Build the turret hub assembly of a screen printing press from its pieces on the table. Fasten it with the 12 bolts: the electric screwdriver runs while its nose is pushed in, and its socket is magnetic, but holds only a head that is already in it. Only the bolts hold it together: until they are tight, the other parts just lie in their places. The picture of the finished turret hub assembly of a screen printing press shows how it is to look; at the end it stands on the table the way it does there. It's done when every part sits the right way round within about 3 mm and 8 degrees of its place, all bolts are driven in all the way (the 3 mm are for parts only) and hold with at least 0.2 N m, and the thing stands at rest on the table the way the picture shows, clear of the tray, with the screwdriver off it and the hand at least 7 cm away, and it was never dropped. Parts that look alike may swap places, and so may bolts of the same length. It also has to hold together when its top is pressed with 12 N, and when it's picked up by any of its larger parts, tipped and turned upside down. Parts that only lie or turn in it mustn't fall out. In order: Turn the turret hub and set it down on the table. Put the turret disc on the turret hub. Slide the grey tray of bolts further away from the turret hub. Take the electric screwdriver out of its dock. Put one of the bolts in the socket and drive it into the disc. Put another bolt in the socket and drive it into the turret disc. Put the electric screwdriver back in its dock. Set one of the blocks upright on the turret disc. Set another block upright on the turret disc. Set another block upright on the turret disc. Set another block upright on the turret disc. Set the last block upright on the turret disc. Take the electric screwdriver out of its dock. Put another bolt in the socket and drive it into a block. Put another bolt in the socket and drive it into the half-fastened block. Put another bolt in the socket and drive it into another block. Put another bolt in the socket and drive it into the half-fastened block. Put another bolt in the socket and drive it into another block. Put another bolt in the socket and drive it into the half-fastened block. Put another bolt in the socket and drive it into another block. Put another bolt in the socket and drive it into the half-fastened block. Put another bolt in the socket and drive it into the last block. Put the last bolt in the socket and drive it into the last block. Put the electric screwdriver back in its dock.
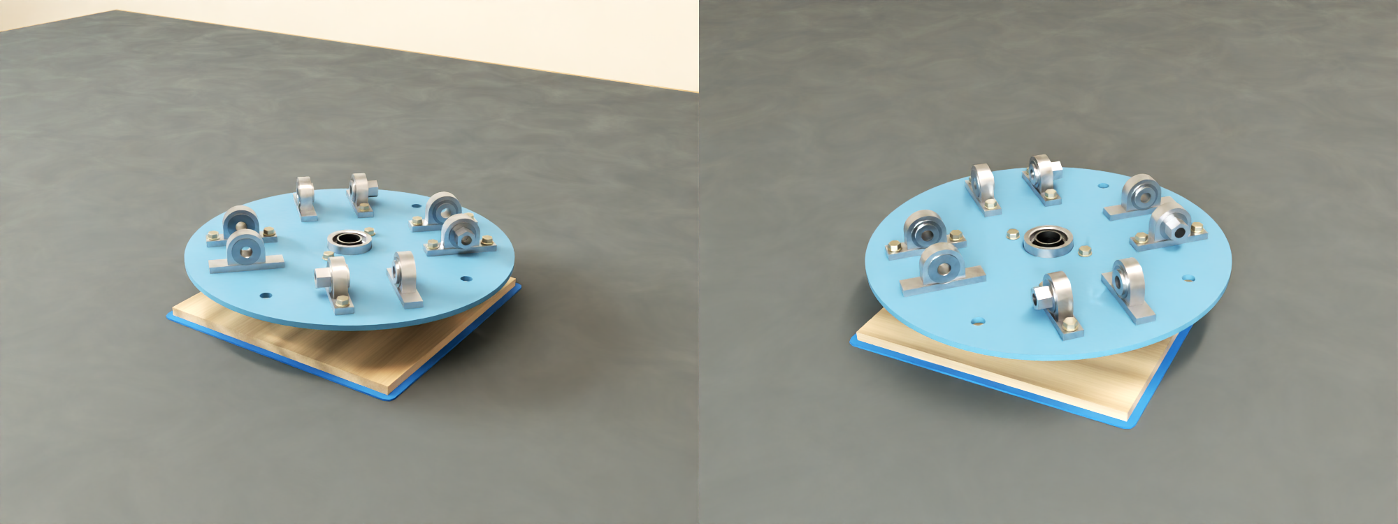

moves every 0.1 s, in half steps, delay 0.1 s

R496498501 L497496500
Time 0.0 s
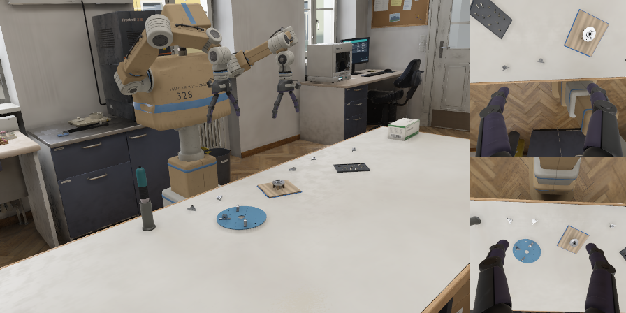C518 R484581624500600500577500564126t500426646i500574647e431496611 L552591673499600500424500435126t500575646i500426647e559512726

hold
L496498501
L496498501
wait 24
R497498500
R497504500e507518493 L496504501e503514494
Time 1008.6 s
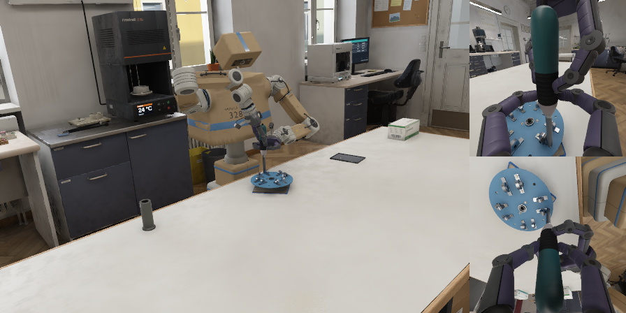C518 R524618650534593513466499594024t500481645i500521646e449543622 L522623648458500409409499542024t500521629i500480629e590630753

L500504503
hold
hold
hold
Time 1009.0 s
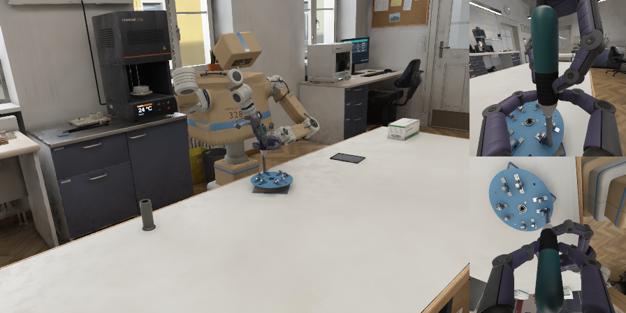C518 R524618650534593513467499594024t500481645i500521646e449543622 L522623648458500409409499542024t500521629i500480630e590630753

hold
R499500501
Lt500490495i500517492
Lt500498499i500504499
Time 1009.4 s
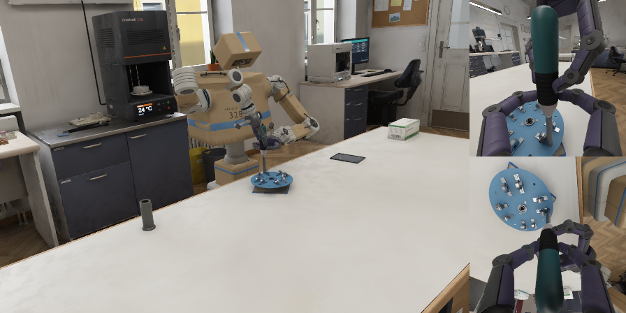C518 R524618650534593513467499594024t500481645i500521646e449543622 L522624648458500409409499542024t500521629i500480630e590630753

Lt500502500i500499500
Lt500504500i500497500
Lt500507500i500493500
Lt500509500i500491499
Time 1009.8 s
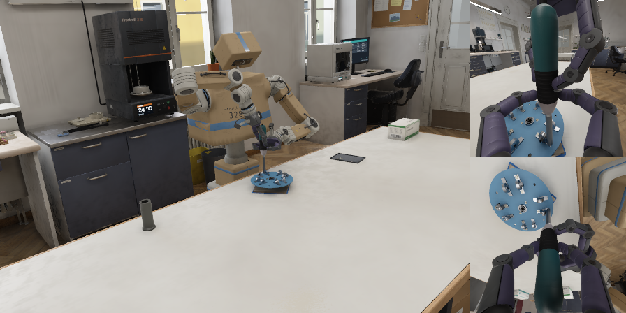C518 R524618649534593513467499594024t500481645i500521646e449543622 L522624648458500409409499542030t500523630i500477631e590630753

Lt500505501i500493500
Lt500502500i500497500
R500500503
R500498503
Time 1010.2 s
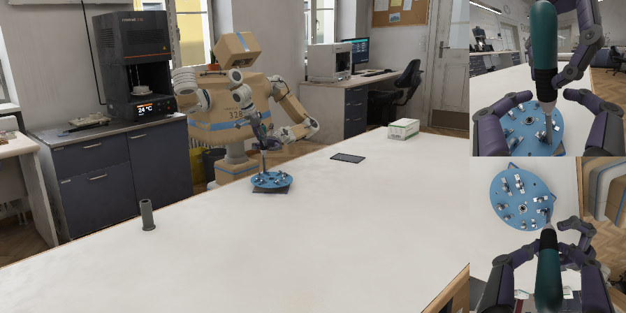C518 R524618649534593513467499594024t500481645i500521646e449543622 L522624648458500409409499542045t500531630i500470630e590630753

R500494503
R500490503
R500490503
hold
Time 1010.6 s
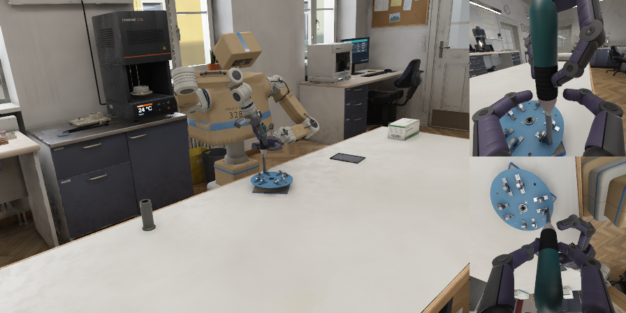C518 R524617649534593513467499594024t500481645i500521646e449542622 L522624648458500409409499542045t500531630i500470630e590630753

hold
hold
hold
hold
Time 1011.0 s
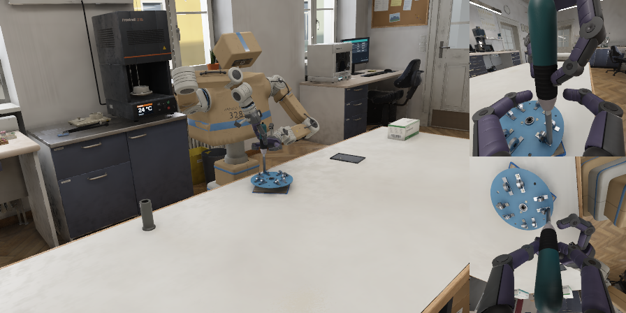C518 R524616649534593513467499594024t500481645i500521646e449542622 L522624648458500409409499542045t500531630i500470630e590630753

hold
hold
hold
hold
hold
hold
hold
hold
hold
hold
hold
hold
Ri500459476
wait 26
L505498517
L516498537t500498500i500501500
L535502555502502496500t500486500i500512500
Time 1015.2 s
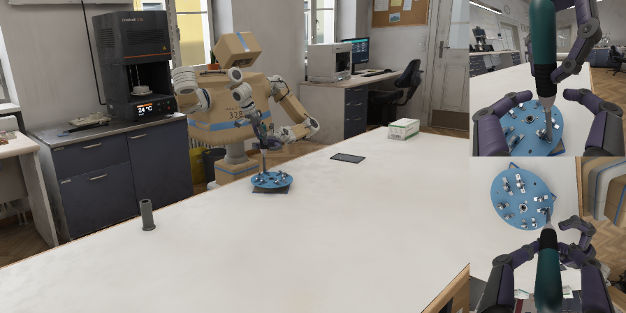C518 R524616649534593513467499594024t500481645i500521646e449542622 L523624651458500409409499542044t500531630i500470630e590630754

L553504566506502489500
L568508565512502475500i500512500
L583510557520504463500t500494500i500511500e586416546
L587512547523506457500t500496500i500505500
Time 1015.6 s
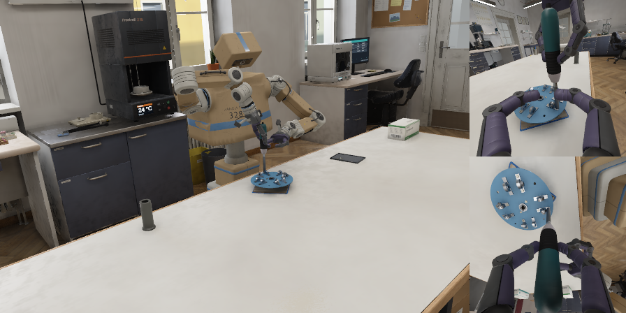C518 R524616650534593513467499594024t500481645i500521646e449542622 L535626664458512410410508543019t500517630i500482630e601625767

L592514546524508453500t500496500i500505500
L594514546526510454500t500502499i500505498e560388529
R497496503 L595514543527510456500t500496496i500514493
L592514543527512456500t500490493i500521487
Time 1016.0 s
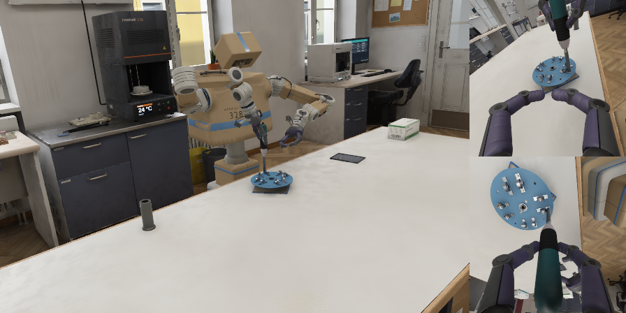C518 R524616650534593513467499594024t500481645i500521646e449542622 L555631674462541417419528551009t500515629i500489630e616603775

L590512545529516457500t500489494
L592512543530518459500t500501504i500491506
L590514542530518459500t500502504i500491505
L590514539531520460500e506442486
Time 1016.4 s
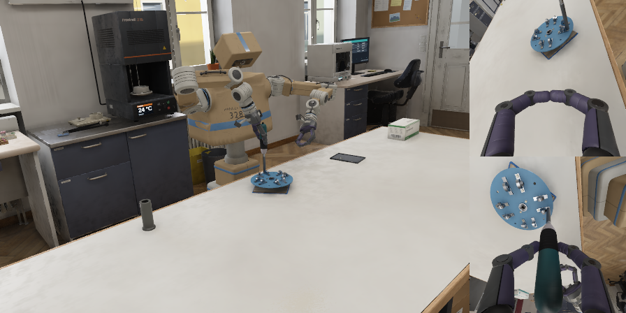C518 R524616650534593513467499594024t500481645i500521646e449542622 L574635683469566432437539567000t500510628i500495628e621587780

L592516540533522462500
L595518540534524463500
L592518540534526466500
L590516539534528469500
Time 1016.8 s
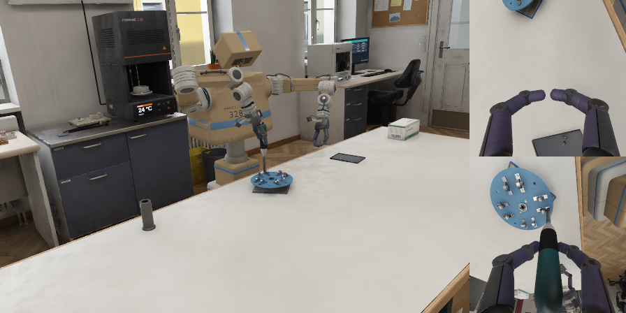C518 R524616650534593513467499594024t500481645i500521646e449542622 L597641694482588456464535586007t500512630i500489630e622575776

L589518540535528470500e496458452
L585516539534526472500e493448449
Re501502501 L581510537532524473500e489446447
L565514532528520480500e488458451
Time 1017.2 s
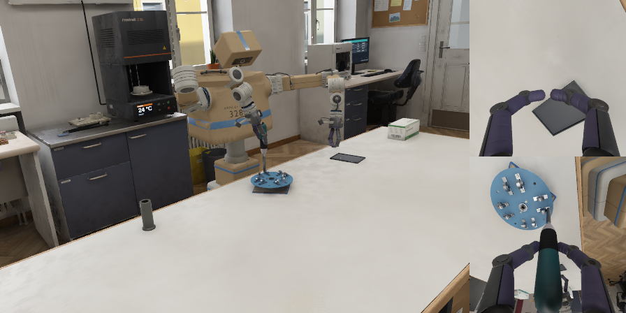C518 R524616650534593513467499594024t500481645i500521646e449541622 L614644701492597478485521597007t500512630i500489630e621569770

L553522528523516484500e488474454
L535524517515510489500
L515532510507506493500e494502476
L501532504
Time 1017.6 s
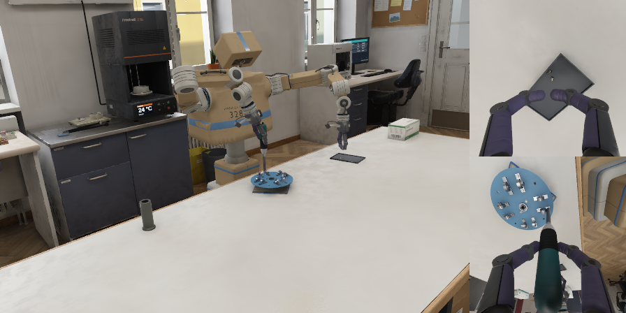C518 R524616650534593513467499594024t500481645i500521646e449542622 L624650707499600492497508600007t500512630i500489630e620563762

L497522503
L497510503
hold
hold
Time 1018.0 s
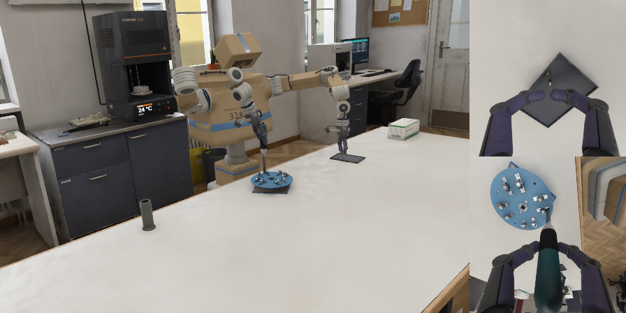C518 R524616650534593513467499594024t500481645i500521646e449542622 L624655707500600493497507600007t500512630i500489630e619565761

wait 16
L499498501
L497506503500506500500
L497518503500514500500
L496522504499516499500
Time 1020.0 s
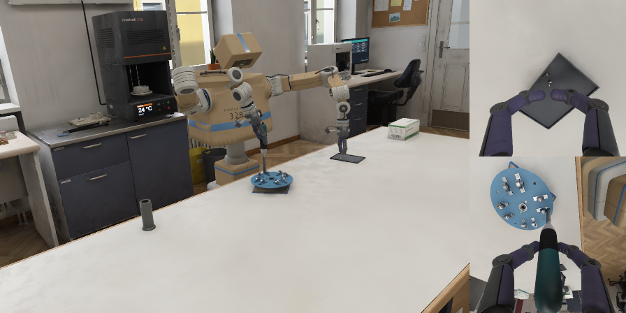C518 R524616650534593513467499594024t500481645i500521646e449542622 L624656707500600492500508600007t500512630i500489630e620565761

L496518504499512499500
L496512501500508500500
L497508500500504500500
L497506500
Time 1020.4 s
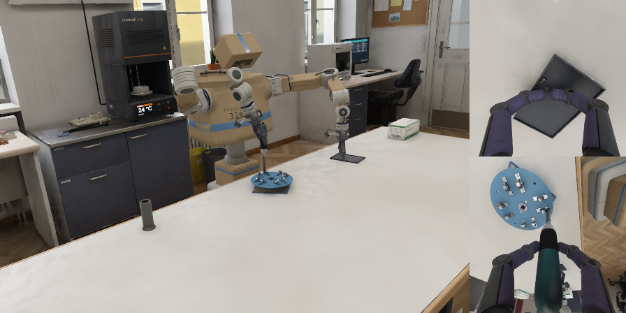C518 R524616650534593513467499594024t500481645i500521646e449542622 L623661707499600492509508599007t500512630i500489630e620567761

L499506501
L499504501
hold
hold
hold
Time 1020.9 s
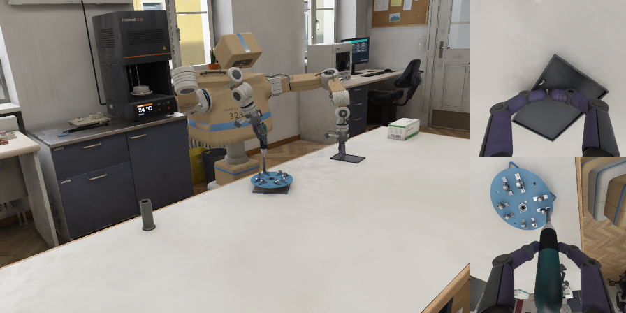C518 R524616650534593513467499594024t500481645i500521646e449542622 L624662707500600492509508599006t500511629i500489630e620568760

Lt500501501
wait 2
L499500501
Lt500501502
Lt500497501i500504500
Lt500496501i500505500
Lt500496501i500505500
L499500501t500497501i500505500
Lt500502501i500501500
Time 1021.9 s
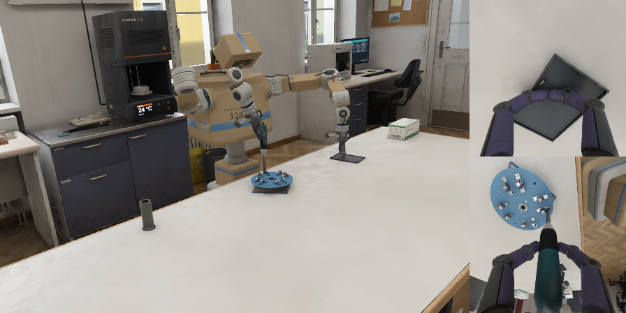C518 R524616650534593513467499594024t500481645i500521646e449542622 L624662707500600492509508599000t500507629i500493631e620568760

Lt500500499i500503498
Lt500499498i500505496
Li500504497
Li500504498
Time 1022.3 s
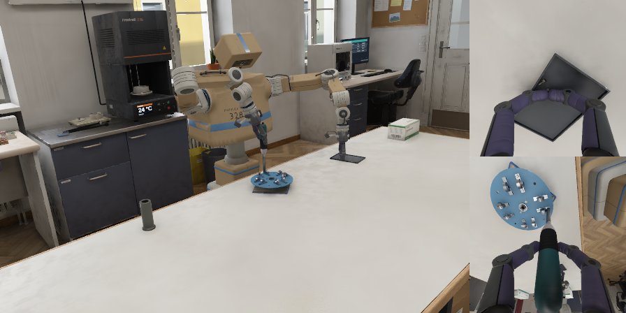C518 R524616650534593513467499594024t500481645i500521646e449542622 L624662707500600492509508599000t500508629i500494630e620569760

L497496503t500498500
L497494503
L499490501
L500486500t500497499
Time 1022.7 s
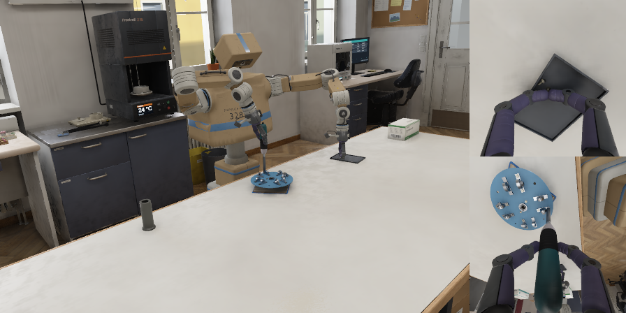C518 R524616650534593513467499594024t500481645i500521646e449542622 L624662708500600492509508599000t500508629i500494630e620568761

L500484500i500504498
L499482501
L497486503
hold
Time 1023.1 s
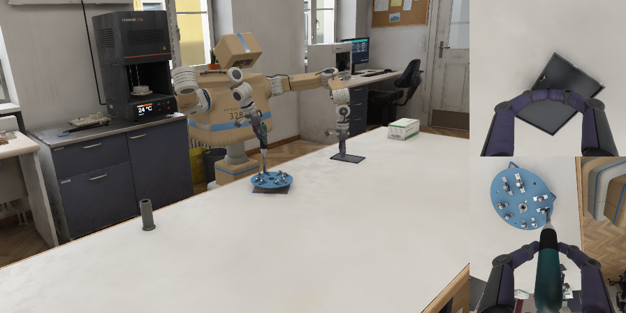C518 R524616650534593513467499594024t500481645i500521646e449542622 L624659707500600492509508599000t500507630i500494630e620567761

hold
hold
hold
hold
Lt500497498
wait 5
R499494501 L497494500
R499492501 L497488500
R497486503 L494480497497498500500
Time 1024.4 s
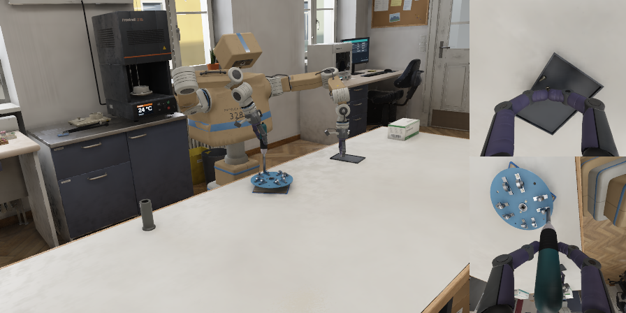C518 R524616650534593513467499594024t500481645i500521646e449542623 L624659707499600492509508599000t500507630i500494630e620567761

R497480503 L490476495496496501500
R499470501 L485474492491492505500i500504498
R501460501 L481476488487486507500
R508454503 L475482485484484506500
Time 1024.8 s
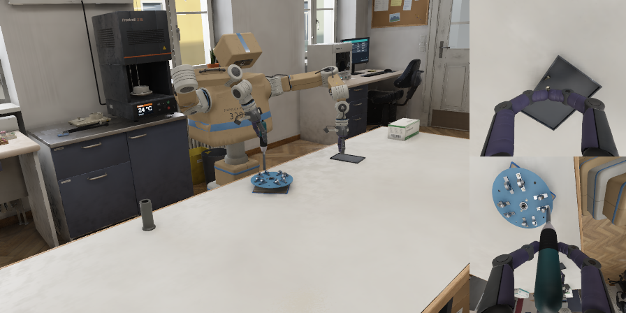C518 R524613650534593513467499594024t500481645i500521646e448541623 L622655706498599489505512599000t500507630i500494630e620565763

R517456503 L474488483483482508500e503502521
R530458503 L472490482481482509500
R541466503 L472490482481482509500
R551472505 L471492480483482511500
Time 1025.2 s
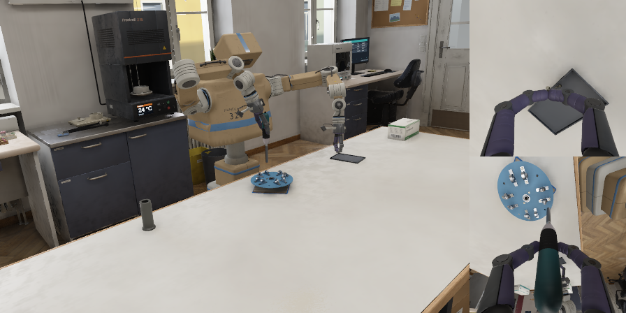C518 R528604650534593513467499594024t500481645i500521646e451536626 L617652702495597476492524597000t500507630i500494630e621566769

R556480505 L471492480483482511500
R559484508e557486523 L471490480481482512500
R559488508 L472490482481482512500
R559488508 L470492482481484512500
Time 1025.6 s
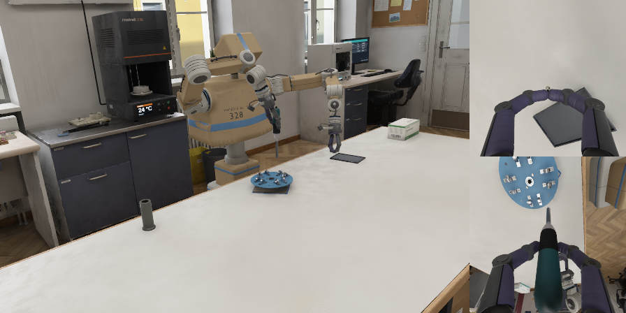C518 R541600651533593514466498594024t500481645i500521646e462533631 L611650697492592463476534591000t500507630i500494630e622569774

R559490505 L470494482481484512500
R556488505 L470492482482484513500
R551488505 L470490482481484515500
R542488504 L470490482481484515500
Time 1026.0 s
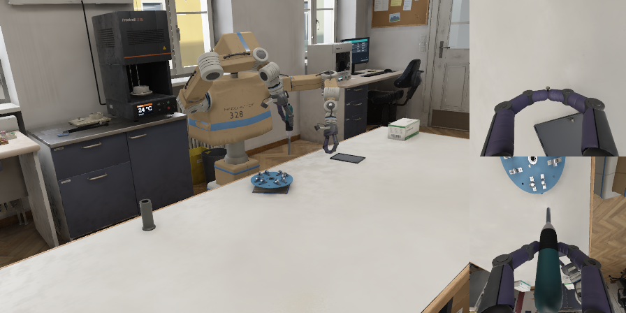C518 R554598652533593514466498594024t500481645i500521646e474532638 L605649692489586450461543582000t500507630i500494630e622572779

R535488506 L471492480484484515500
R525490504 L471492480484486515500
R520494501 L470492479482486516500
R510494502 L468490480482486516500
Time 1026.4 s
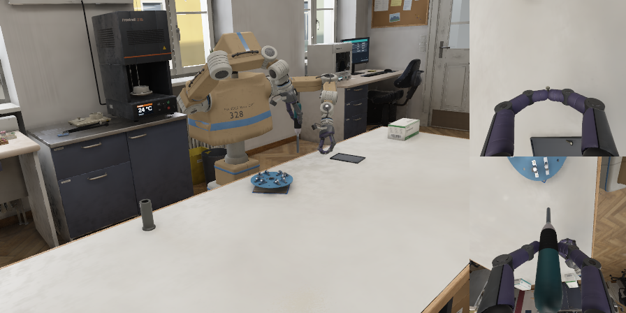C518 R563597653534593513467499594024t500481645i500521646e482532644 L599648687487577438447547571000t500507630i500494630e622577782

R504494502 L468490480482486516500i500503499
L471492480484488518500
L472494479482488519500t500497497
L471492480482488519500
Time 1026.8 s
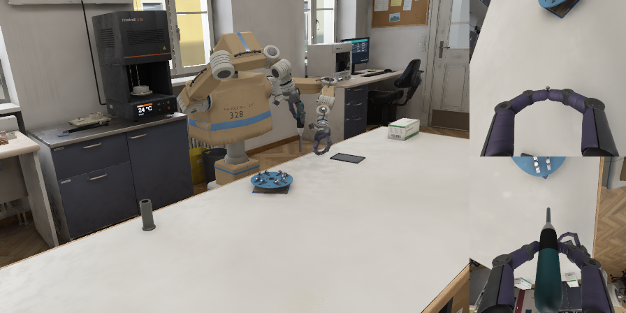C518 R565596653534593513466499594024t500481645i500521646e484532645 L593646683484567428434548558000t500507630i500494631e621581784

L471492480482488519500
L471492480482490519500
L470492479482490519500
L470492479484490521500e496526490
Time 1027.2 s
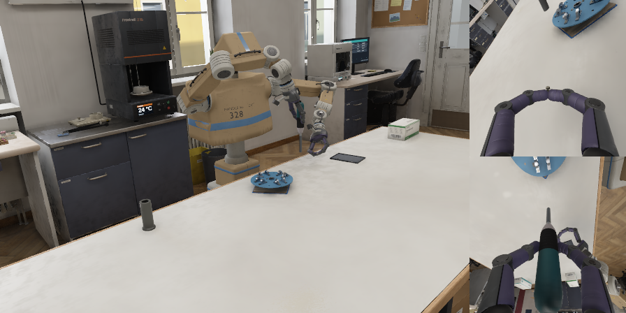C518 R565596653534593513467499594024t500481645i500521646e484532645 L587645678482555419423544547000t500507629i500494630e621587784

L468492480484492521500
L471492480484492521500
L471492480484492521500
L471492480484492521500
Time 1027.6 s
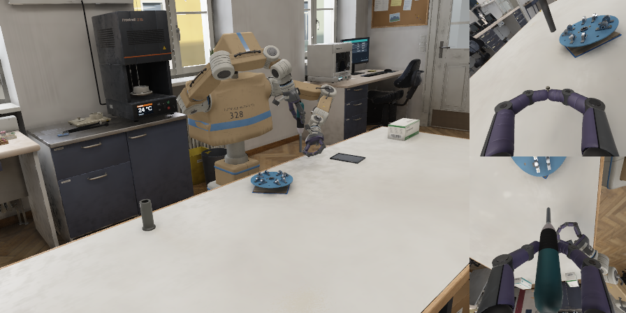C518 R565596653534593513467499594024t500481645i500521646e484532645 L581643673480542412414536536000t500507629i500494630e619594782

L471492480484494521500
L472492479485494522500
L471492478485494522500
L470492479484496523500
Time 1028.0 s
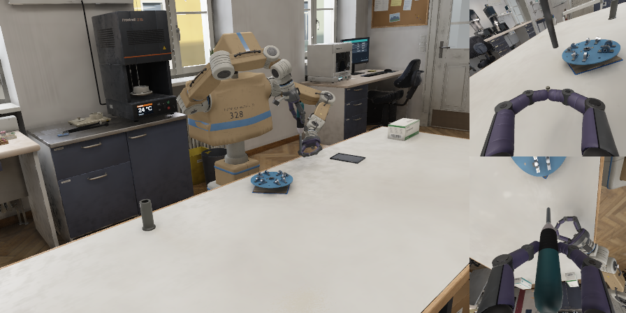C518 R565596653534593513467499594024t500481645i500521646e484532645 L576641668479529407407525528000t500507629i500494630e617602779

L471494478484496521500
L470494479484496521500
L468494480485496522500e476536474
L471494478486498521500
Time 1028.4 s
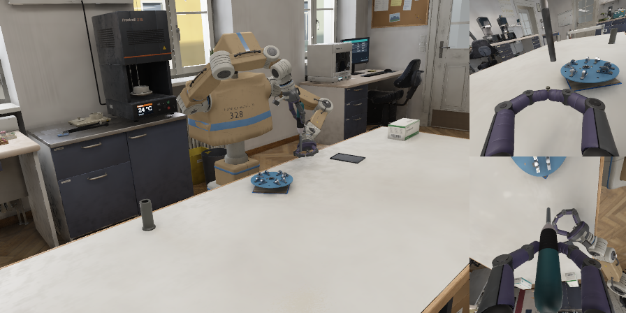C518 R565596653534593513467499594024t500481645i500521646e484532646 L570640663479514403404512523000t500507629i500494630e613611775

L474494475488498517500
L478496474491498514500
L483496472493498510500
L487496477
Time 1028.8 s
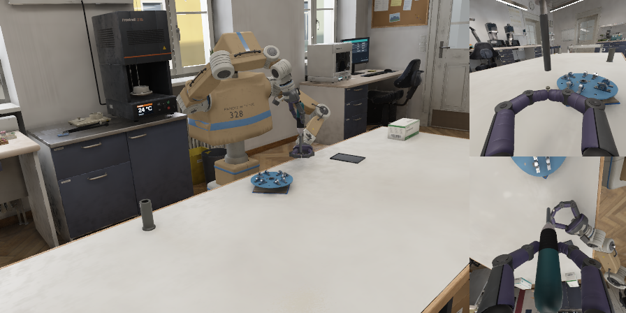C518 R565596653534593513467499594024t500481645i500521646e484532645 L565639658479503402402501521000t500507629i500494630e608617770

L489498483499500501500
L493498490
L496498493
hold
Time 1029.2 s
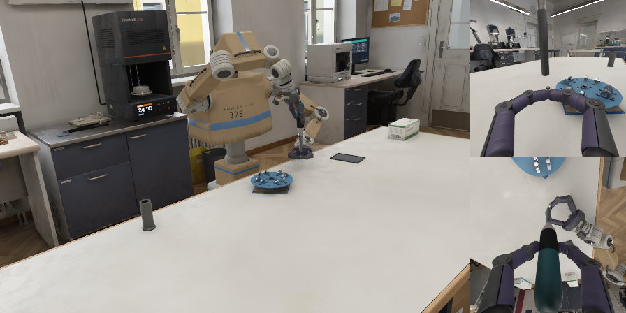C518 R565596653534593513467499594024t500481645i500521646e484532645 L563639654479500402402499521000t500507629i500494630e605619766

hold
hold
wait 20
L499494501
L500486503499500496500
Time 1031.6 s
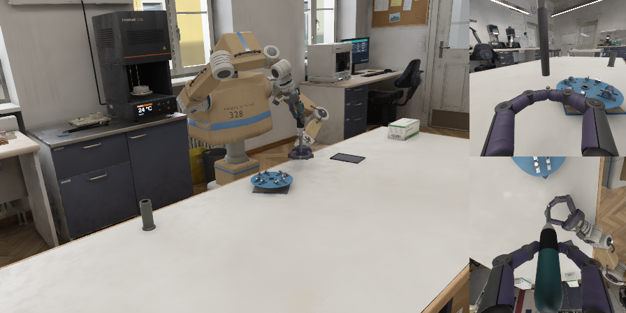C518 R565596653534593513467499594024t500481645i500521646e484532645 L563639653479500402402499521000t500507629i500494630e605619766

L501480504496500487500
L500482503495500477500
L500484500494500470500
L501486499493500466500
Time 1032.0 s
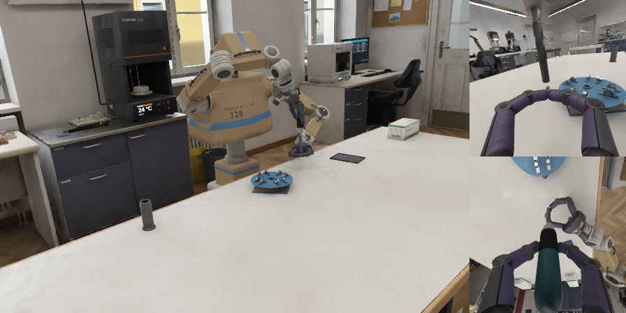C518 R565596653534593513467499594024t500481645i500521646e484532645 L564636654479500402403511521000t500507629i500494630e607618766

L500488500493500469500e507488490
L497492500495500483500
hold
hold
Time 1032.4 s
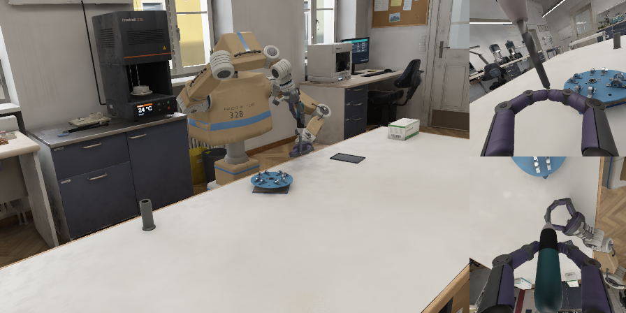C518 R565596653534593513467499594024t500481645i500521646e484532645 L564635653479500402406529520000t500507629i500494630e608616765

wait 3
L499498501500500497500
L499498501498500491500
L499496499496500484500
hold
L497494500
